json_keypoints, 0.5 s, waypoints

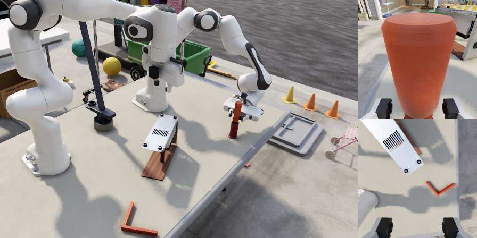R 475 -120 453, 0 0 -100, 98 -22 0, 56. L 570 387 122, 5 -98 -17, -100 -5 0, 56. Camera 1164 -1007 1012, -48 70 -53, 80 59 6
{"right": {"points": [474.2, -120.3, 572.8, 438.0, -112.0, 452.7, 511.7, -128.2, 453.0]}, "left": {"points": [564.4, 505.3, 141.7, 531.9, 385.3, 121.8, 608.0, 388.9, 121.6]}}

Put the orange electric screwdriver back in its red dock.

{"left": {"points": [563.0, 563.4, 150.3, 530.5, 443.4, 130.4, 606.6, 447.1, 130.2]}}
